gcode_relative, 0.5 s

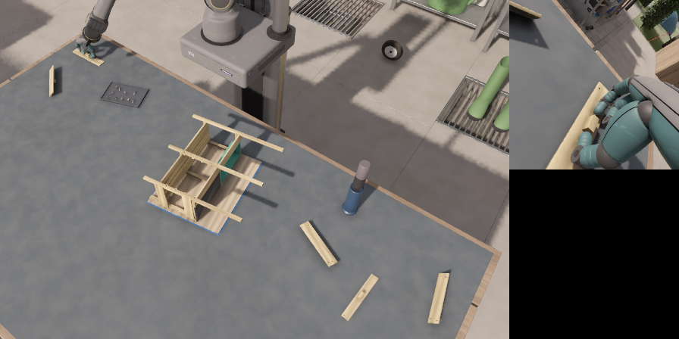R 313 -475 4, 0 0 -100, 5 -100 0, 16, tips 14 19 91, 14 60 92, 5 37 62. Base. Camera 1033 854 1138, -48 -35 -81, -60 80 1

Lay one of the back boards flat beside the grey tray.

G91 G1 X-0.4 Y1.2 Z-2.0 A0.0 B0.0 C0.0 S16.5
